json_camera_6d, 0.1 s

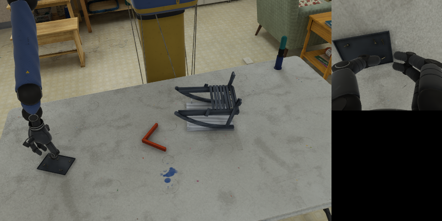R -557 204 1341, -5 75 66, -88 -35 33, 30, tips 0 -27 159, 15 26 160, -15 26 161. Base. Camera 1038, -7 -75 -66
{"arm": {"position": [-0.557, 0.204, 1.341], "rotation": [-0.481, 0.562, -0.673, -0.875, -0.354, 0.330], "gripper": 0.030, "thumb": [0.000, -0.027, 0.159], "index": [0.015, 0.026, 0.160], "middle": [-0.015, 0.026, 0.161]}, "base": [0.000, 0.000, 0.000]}

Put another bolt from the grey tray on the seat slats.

{"arm": {"position": [-0.556, 0.205, 1.342], "rotation": [-0.488, 0.560, -0.669, -0.871, -0.359, 0.336], "gripper": 0.021, "thumb": [0.000, -0.020, 0.159], "index": [0.015, 0.020, 0.160], "middle": [-0.015, 0.019, 0.160]}, "base": [0.000, 0.000, 0.000]}
